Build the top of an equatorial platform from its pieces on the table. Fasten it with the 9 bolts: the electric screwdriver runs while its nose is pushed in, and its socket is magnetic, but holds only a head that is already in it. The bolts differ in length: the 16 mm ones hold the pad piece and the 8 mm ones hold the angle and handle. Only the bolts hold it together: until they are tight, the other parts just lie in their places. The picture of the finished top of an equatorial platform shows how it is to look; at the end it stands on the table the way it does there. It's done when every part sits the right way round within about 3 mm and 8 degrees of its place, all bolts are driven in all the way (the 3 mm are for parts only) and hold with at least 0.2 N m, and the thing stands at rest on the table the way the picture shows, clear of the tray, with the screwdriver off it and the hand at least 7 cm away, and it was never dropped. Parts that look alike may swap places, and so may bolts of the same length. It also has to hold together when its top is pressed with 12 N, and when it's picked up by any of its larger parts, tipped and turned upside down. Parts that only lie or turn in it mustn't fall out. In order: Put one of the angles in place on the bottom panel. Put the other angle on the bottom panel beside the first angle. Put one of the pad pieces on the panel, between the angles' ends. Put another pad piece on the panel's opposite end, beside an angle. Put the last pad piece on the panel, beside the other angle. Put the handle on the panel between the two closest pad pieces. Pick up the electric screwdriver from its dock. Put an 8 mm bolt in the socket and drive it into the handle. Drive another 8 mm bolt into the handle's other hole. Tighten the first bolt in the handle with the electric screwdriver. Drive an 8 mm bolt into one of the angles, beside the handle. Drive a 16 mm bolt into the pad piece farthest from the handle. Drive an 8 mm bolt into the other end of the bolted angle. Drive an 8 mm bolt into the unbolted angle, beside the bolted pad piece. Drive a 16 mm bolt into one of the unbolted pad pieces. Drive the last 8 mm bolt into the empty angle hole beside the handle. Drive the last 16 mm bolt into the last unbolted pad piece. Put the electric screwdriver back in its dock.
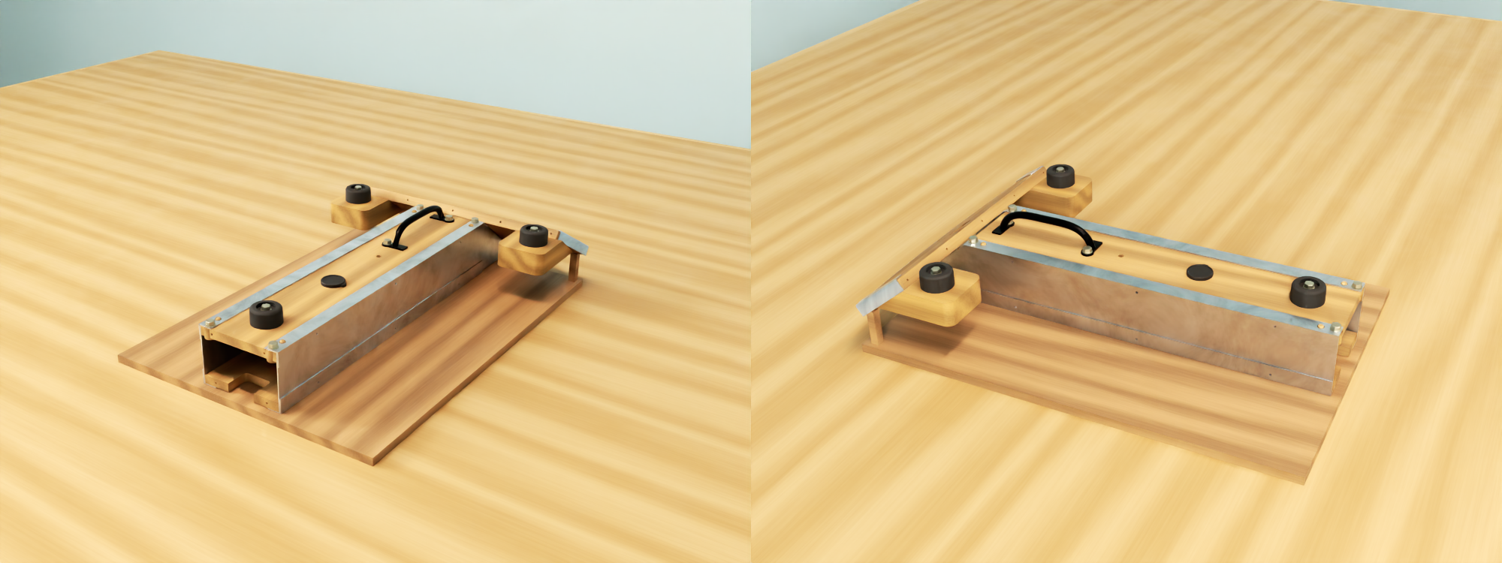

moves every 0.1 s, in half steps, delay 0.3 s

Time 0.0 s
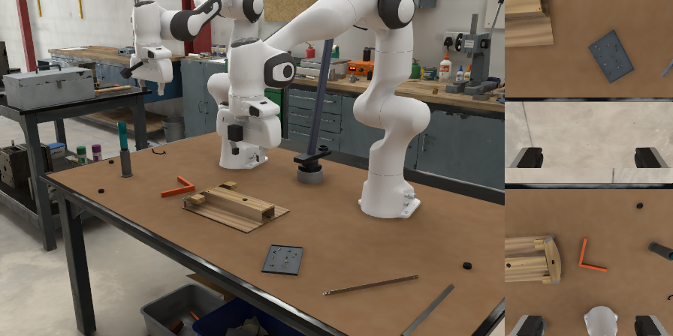C519 R412576669500600500430500571080e485507763 L493598552500600500571500429080e587510618

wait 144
L500500500500500500460
L504502498500500500460
L508506496500502500460
L525514492500504500460
L543522486500506500474
L563532477500508500500
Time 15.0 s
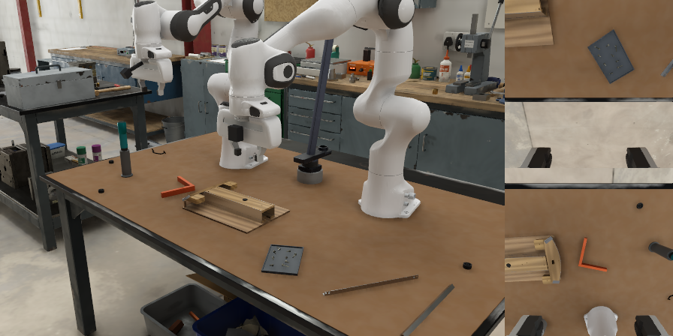C519 R412576669500600500430500571080e485507763 L494599552500600500570500429051e587510618

L577540473500512500500
L585544469500514500500
L588546466500514500500
L589546468500512500500
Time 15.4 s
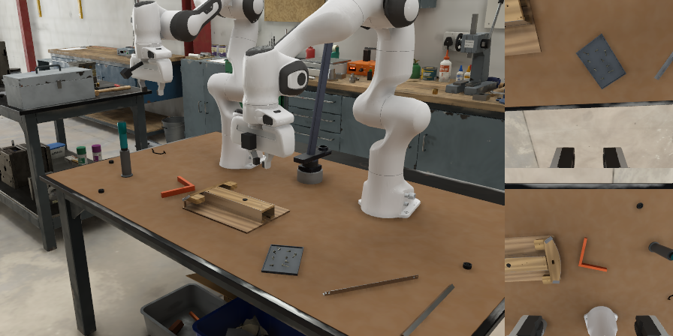C519 R412576669500600500430501571080e485507763 L506605548500600500565500424025e591509619

L592546467500512500500
L591546469500514500500
L591546469498514499500
L591544469498512499500
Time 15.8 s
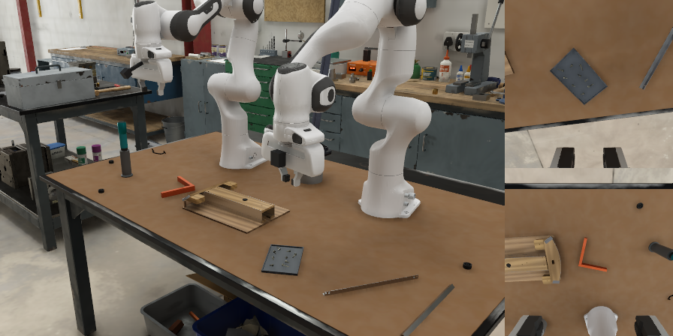C519 R412576669500600500430501571080e485507763 L522614542500600500558500419025e594508619

L592542467500512500500
L592544467500512500500
L591546469500512500500
L591548469498514499500
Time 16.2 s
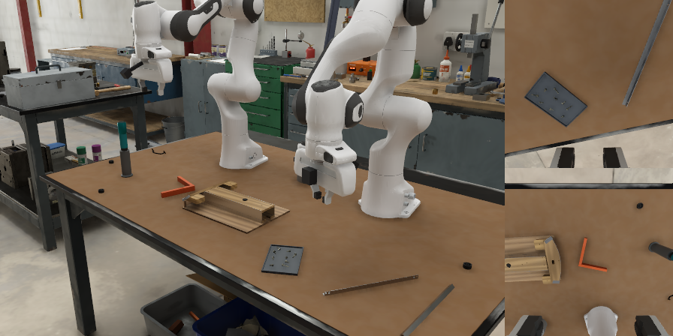C519 R412576669500600500430501571080e485507763 L544624534500600500548500412025e597508617

L592546467498514499500
L591544466500512500500
L589544465500512500500
L581546468498512499500
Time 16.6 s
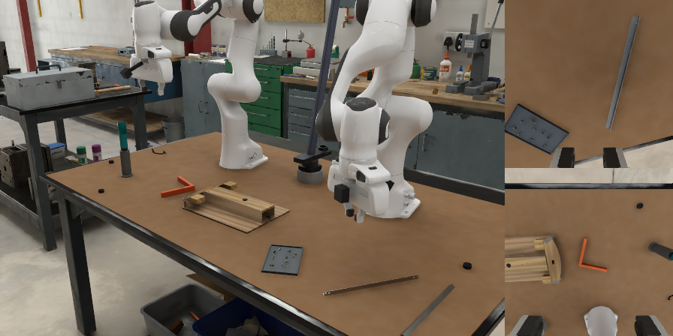C519 R412576669500600499430501571080e485507763 L563634527500600500538500408025e597509612

L569548477498508499500
L550544484498506499500
L529540490
L512528495
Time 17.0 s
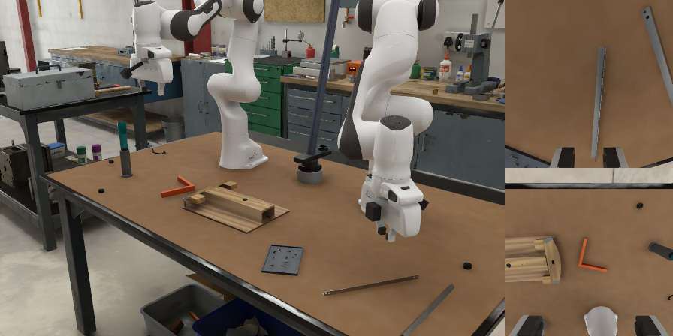C519 R412576669500600499430500571080e485507763 L579642521500600500531500405025e597511605

L504518498500500500500
hold
hold
L500500500
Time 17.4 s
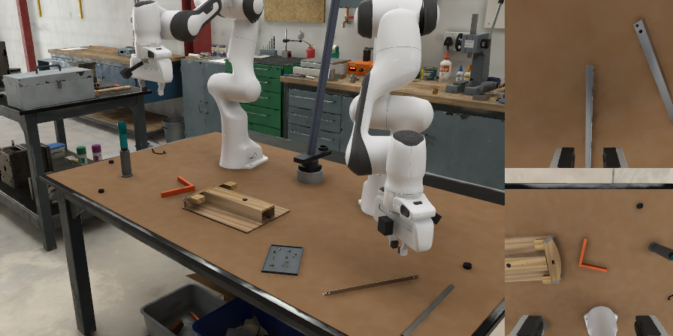C519 R412576669500600500430500571080e485507763 L585650519500600500529500404025e594515597

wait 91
L496502499500500500490
L488504498
L475510495
L458518488
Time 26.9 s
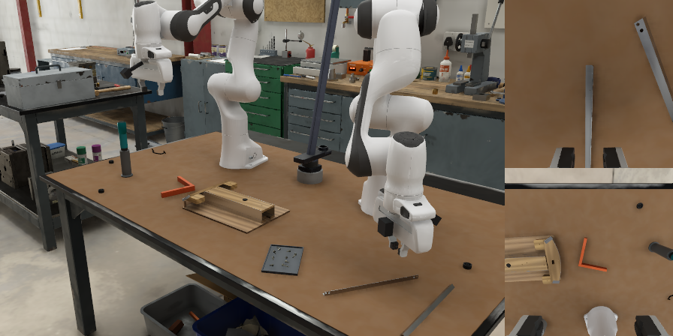C519 R412576669500600500430500571080e485507763 L585650519500600500529500404025e594515597

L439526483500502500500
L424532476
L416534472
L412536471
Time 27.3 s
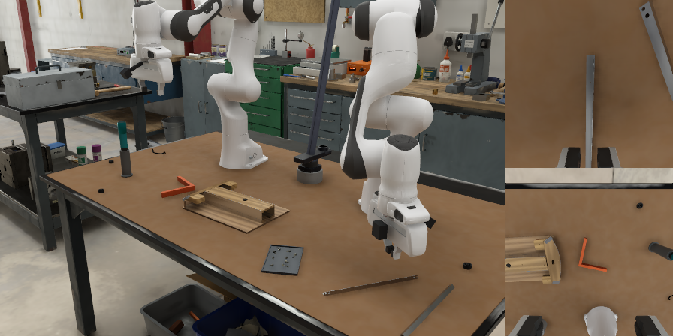C519 R412576669500600500430500571080e485507763 L578653518500600500529500404015e590518593

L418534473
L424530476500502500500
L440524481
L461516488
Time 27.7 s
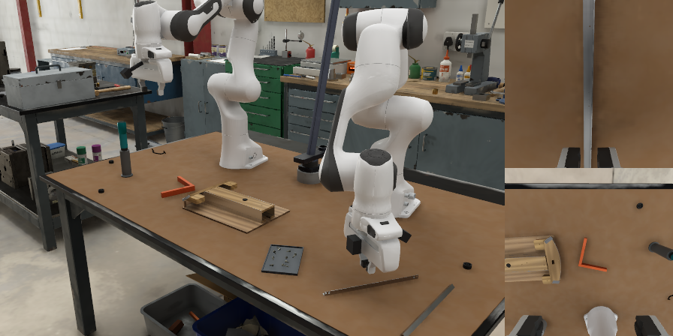C519 R412576669500600500430500571080e485507763 L560661512500600500529500404015e581525585

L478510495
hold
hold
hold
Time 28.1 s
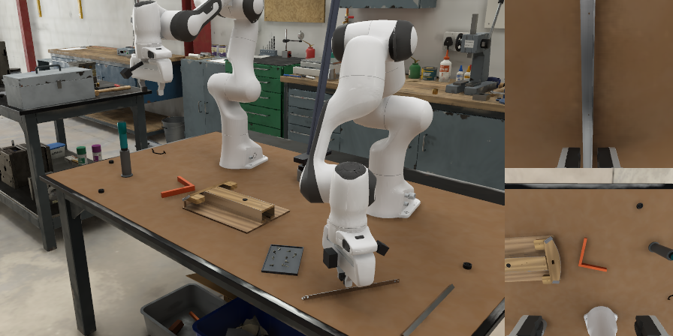C519 R412576669500600500430500571080e485507763 L549665508500600501528501404015e576530582

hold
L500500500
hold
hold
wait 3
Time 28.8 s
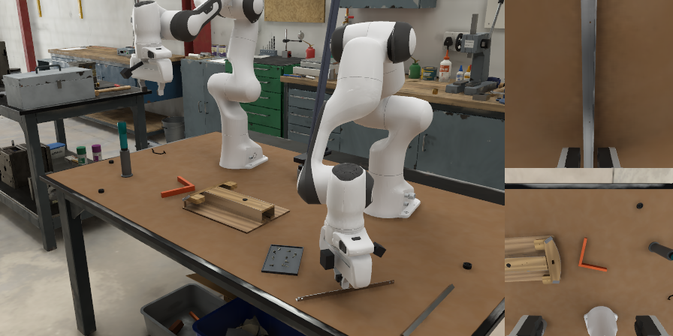C519 R412576669500600500430500571080e485507763 L548665508500600500528500404015e576530582

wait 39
L497500497
L491500495
L480500493
L461500488
L446502484
L439502480
L442500483
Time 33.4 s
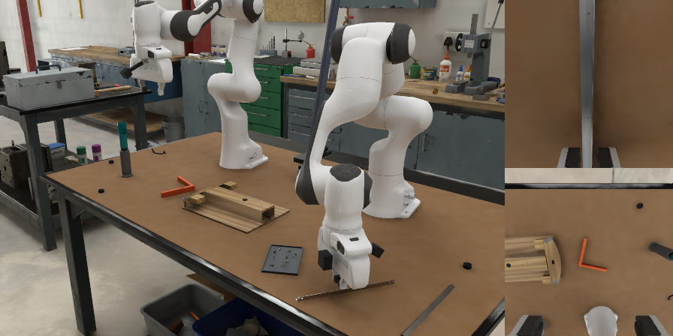C519 R412576669500600500430500571080e485507763 L546665508500600500528500404015e575531582

L456498487497502500500
L476498491
L491500495
hold
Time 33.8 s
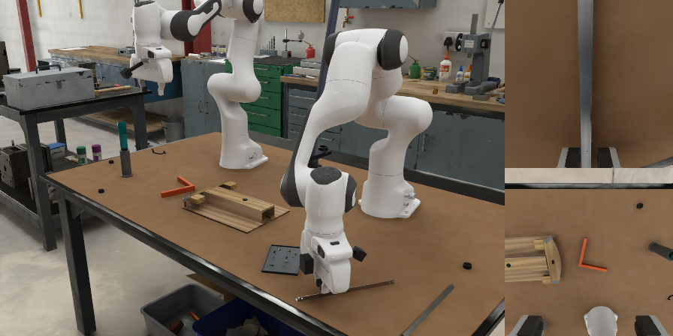C519 R412576669500600500430500571080e485507763 L534666504500600501528501404015e570535580

hold
L500500500
hold
hold
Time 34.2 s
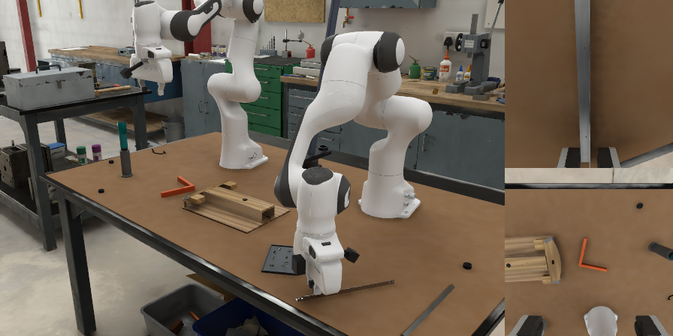C519 R412576669500600500430500571080e485507763 L531666503500600500527500404015e569536580

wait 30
L501504498
L501510498
L503516500
L503520500502500501500
L501518498
L500514500
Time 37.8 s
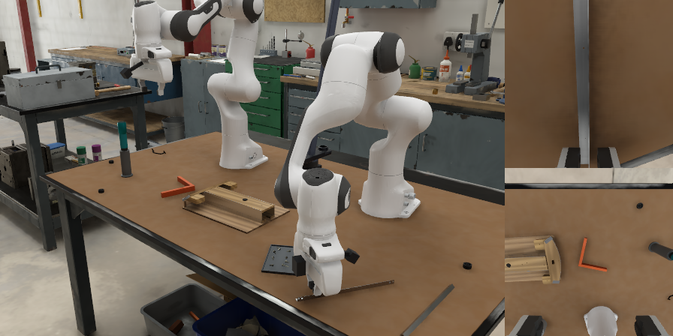C519 R412576669500600500430500571080e485507763 L531667503500600500527500404015e568537579

hold
L500502500
L501500498500500500486
hold
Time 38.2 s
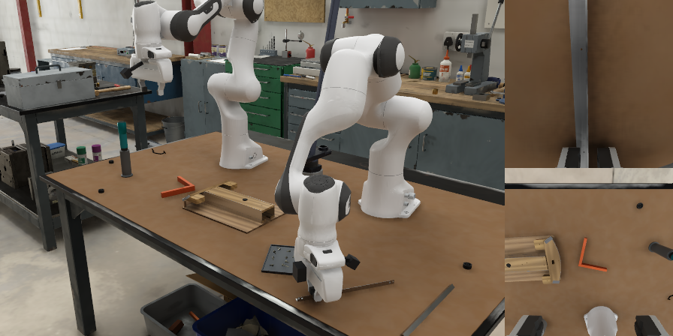C519 R412576669500600500430500571080e485507763 L531670502500600500527500404015e568539578

L500500500
hold
hold
hold
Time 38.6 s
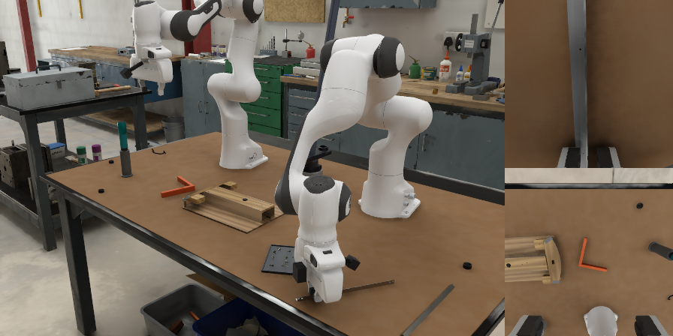C519 R412576669500600500430500571080e485507763 L532670502500600500527500404010e568539578

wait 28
L500498500
L500496500
L500488500
L500478500
L498462499
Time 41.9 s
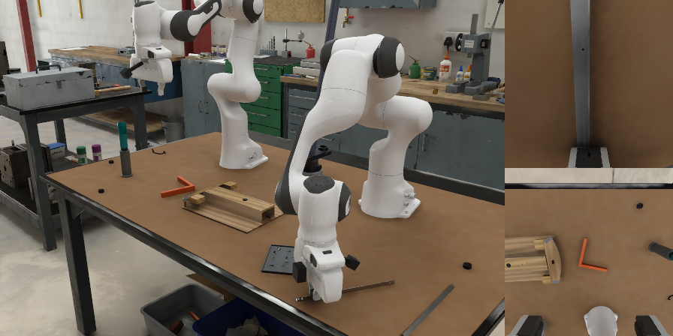C519 R412576669500600500430500571080e485507763 L532670502500600500527500404000e568539578

L500446500
L502430501
L502418501
L500416503501498498500
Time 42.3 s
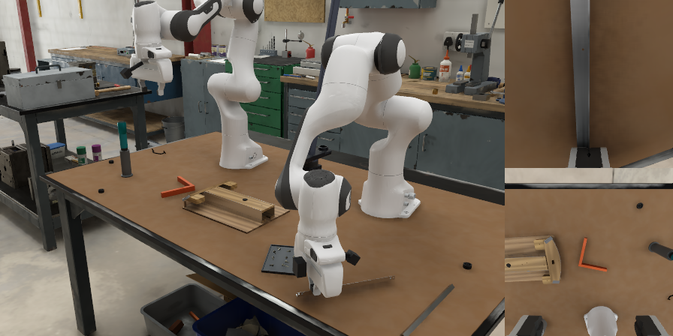C519 R412576669500600500430500571080e485507763 L531666502499600500527500404000e569536580

L496416507501496496500
L489426519502490494500
L479438537505480491500
L470456555509470486500
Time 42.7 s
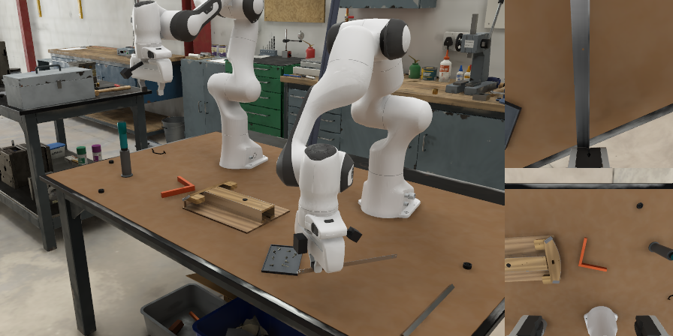C519 R412576669500600500430500571080e485507763 L532647503500600500528500404000e575525589

L460470573510464482500
L455478582511458481500
L450480588513456482500
L449480590511456481500
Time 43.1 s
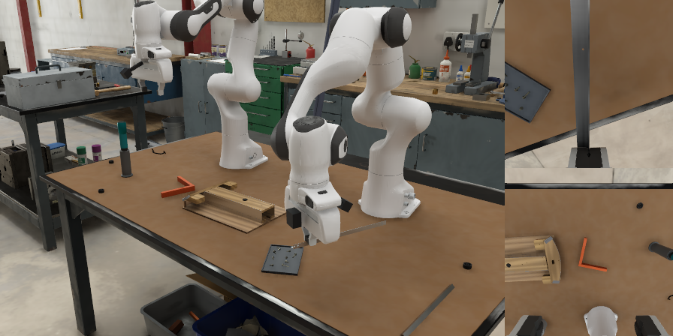C519 R412576669500600500430500571080e485507763 L527635512507600504544501410000e575520597

L449482593508456478500
R501502498500498500460 L449480593502456476500
R507504495500496503460 L452480592499458473500
R520510488503492505460 L452480592499460470500
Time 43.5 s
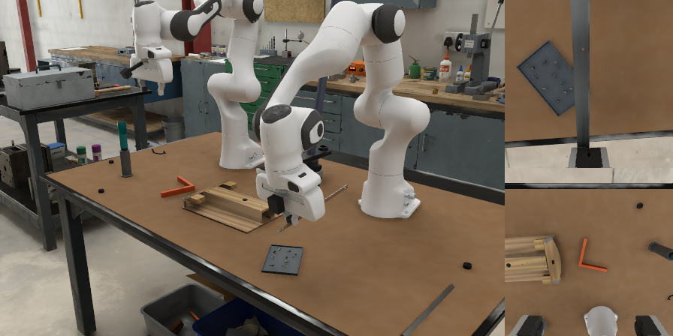C519 R412576669500600500430500571080e485507763 L518632528515598514568500426000e574519601

R537518481507484511460 L452480592498460467500
R553528474507474516466 L452480592496460468500
R571534465508466522500 L453480591493460468500
R579538459510460526500 L456482588488462467500
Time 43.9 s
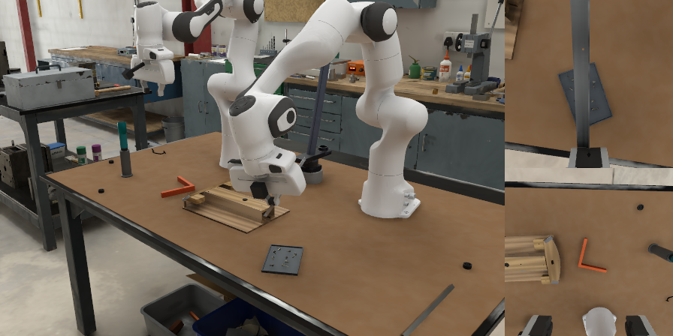C519 R414577667498600500428499569056e485507763 L508627547528594520586485451000e571518607

R580540454508458528500 L451482587484464466500e460518526
R578540453505458528500 L450480588480466465500
R580540454504460527500 L452480585478468464500
R581540456504460527500 L456482581478470464500
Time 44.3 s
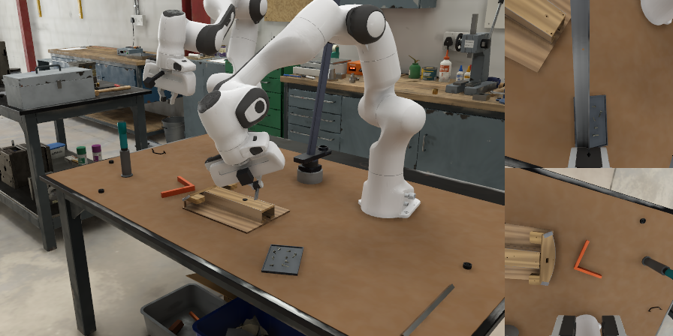C519 R427584660483598505415483550022e488507763 L499623566543587525590462480000e565520611

R582538454505460528500 L460484576481474466500
R582538454505460528500 L468486564486478473500
R584540455505460528500 L477492543493486481500
R584538455504462529500 L488496524496492489500
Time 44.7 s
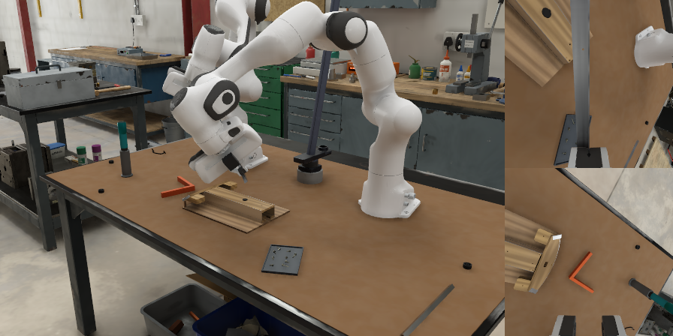C519 R446594649460592500410461518022e490507759 L488618586560577524576436513000e553527617

R582536454503462528500 L495500509
R576532456501464527500 L497500503
R563528462501470521500 L500500500503500500500
R547522472500478516500
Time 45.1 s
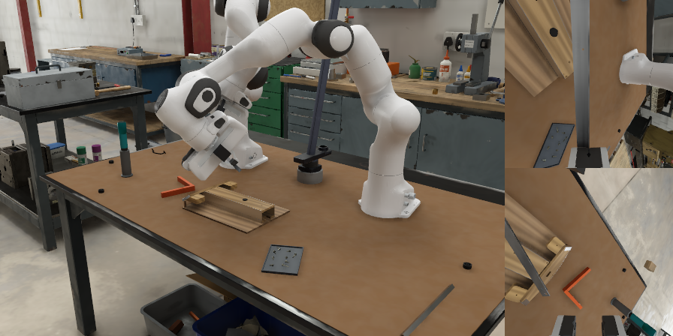C519 R462601641444583491418444494022e489507753 L484616594566571525566429524000e549530618

R531514482500486510500
R516508490499492504500
hold
R500502500
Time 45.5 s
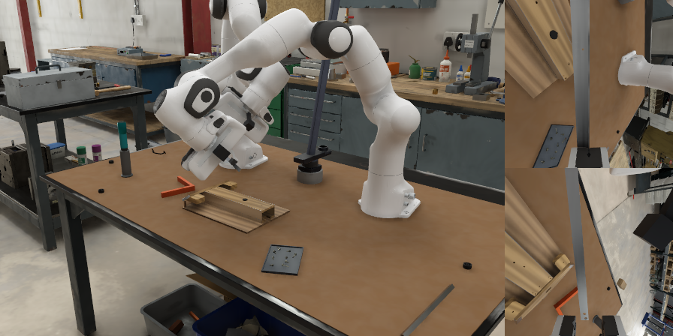C519 R475607633434573479431431477022e485508743 L484616595566570526566429524000e549531618

hold
hold
hold
hold
hold
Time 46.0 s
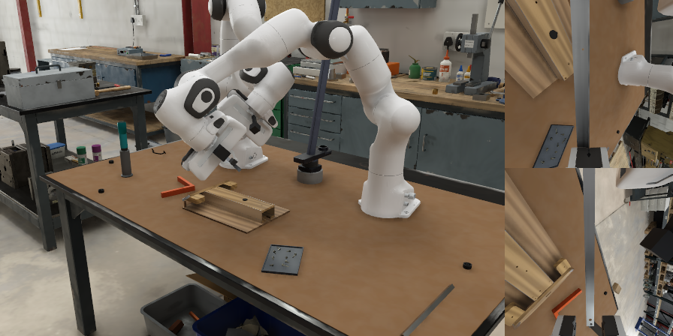C519 R478608632434571476433430475022e485508742 L484616595566570526566429524000e549531618

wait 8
R498500499
R494504498
R488512495499500502500
R479522491
R475528487
R473530485500498500500
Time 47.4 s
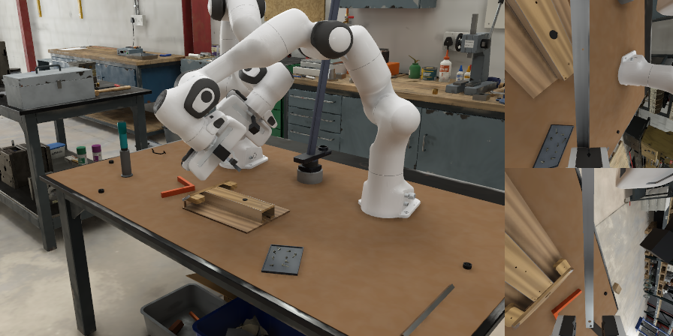C519 R476609631434571476434429475022e484509741 L484616595566570526566429524000e549531618

R476528488
R482520493
R490512497
R496504499499498502500
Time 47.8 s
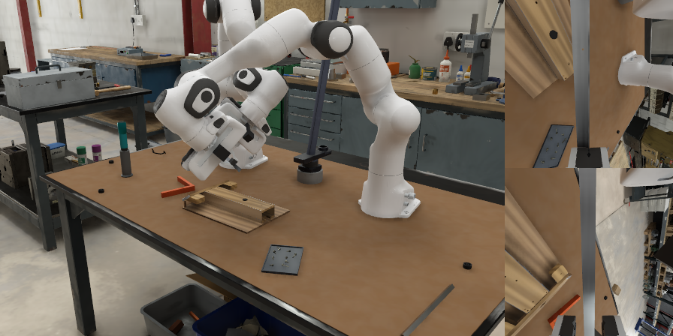C519 R471615629433570475434429475022e479510735 L484616595566570526566429524000e549531618

R497502500
hold
hold
hold
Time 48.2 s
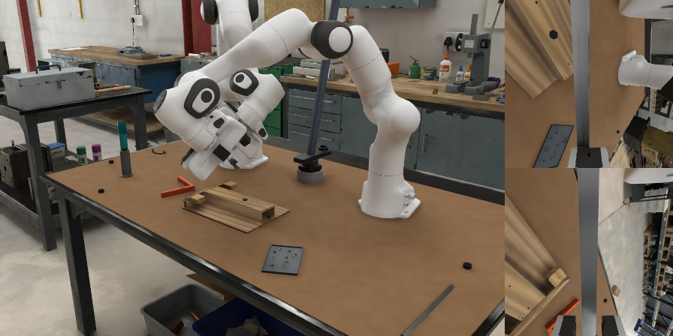C519 R470617628433570475435429475022e478510733 L484616595566570526566429524000e549531618

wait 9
R500498500
R502496501
hold
hold
hold
hold
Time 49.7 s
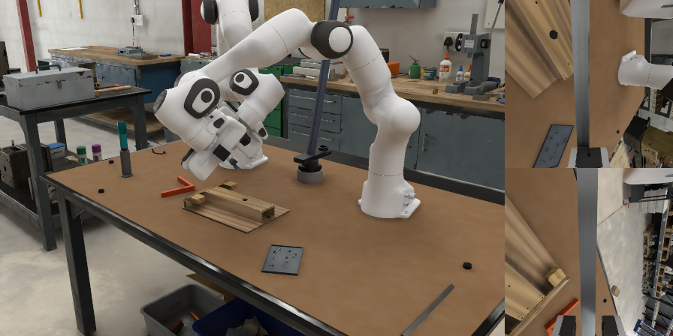C519 R470616628433570475435429475022e479510734 L484616595566570526566429524000e549531618

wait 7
R500500500500500500493
hold
hold
hold
R500500500500500500494
hold
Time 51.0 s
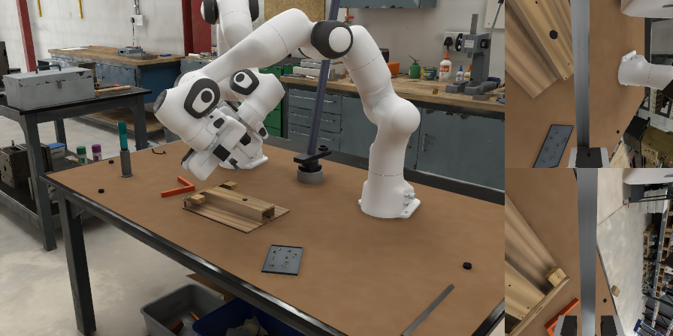C519 R470616628433570475435429475015e479510734 L484616595566570526566429524000e549531618

R500500500500500500497
hold
R500500500500500500497
R500500500500500500497
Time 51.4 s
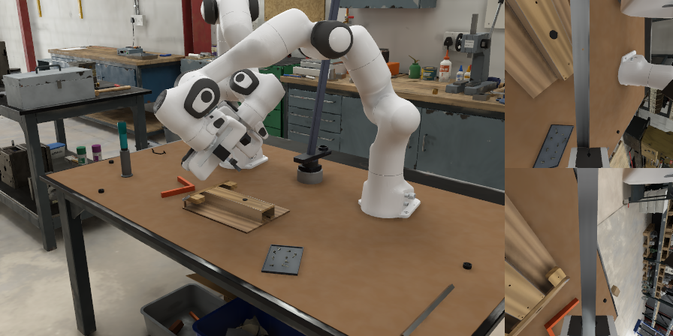C519 R470616628433570475435429474010e479510734 L484616595566570526566429524000e549531618

R500500500500500500497
R500500500500500500497
R500500500500500500497
R500500500500500500497
R500500500500500500497
R500500500500500500497
R500500500500500500497
R500500500500500500497
R500500500500500500497
R500500500500500500497 L500500500500500500514
R500500500500500500497
R500500500500500500497
R500500500500500500497
R500500500500500500497
R500500500500500500497 L496498499
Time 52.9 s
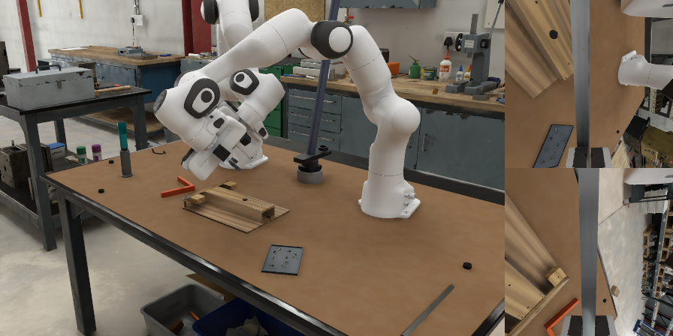C519 R470616628433570475435429474010e479510734 L484616595566570526566429524014e549531618

R500500500500500500497 L490492497
R500500500500500500497 L481482492
R500500500500500500497 L472470487
R500500500500500500497 L473472488
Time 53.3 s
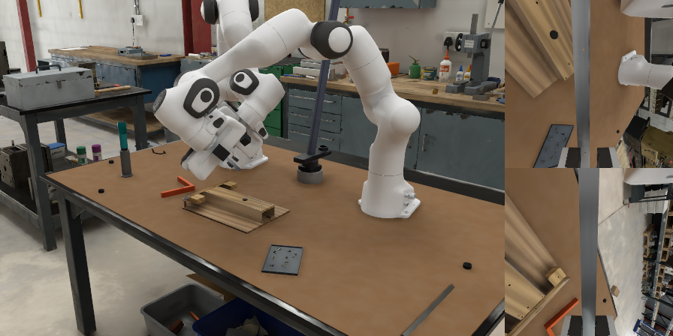C519 R470616628433570475435429474010e479510734 L483615594567570526566429524014e549531618

R500500500500500500497 L480478493
R500500500500500500497 L488490495
R500500500500500500497
R500500500500500500497
